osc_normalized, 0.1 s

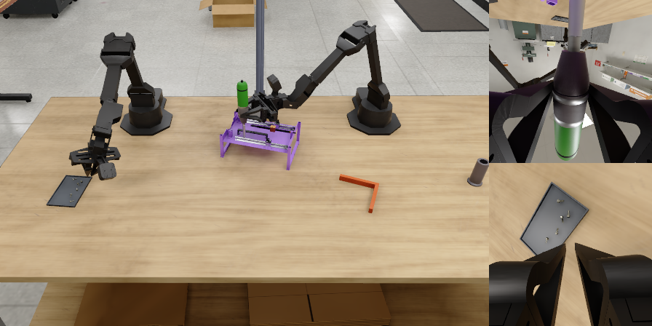R 480 -567 72, -9 -43 -90, -58 76 -30, 11. L 296 -70 194, 40 -92 3, 92 40 2, 36. Camera 1519 -42 956, -78 -1 -63, -1 100 -1

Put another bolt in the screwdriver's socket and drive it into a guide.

[0.042, -0.074, -0.011, 0.117, -0.060, -0.170, 0.66, 0.000, 0.000, 0.000, 0.000, 0.000, 0.000, 0.21]
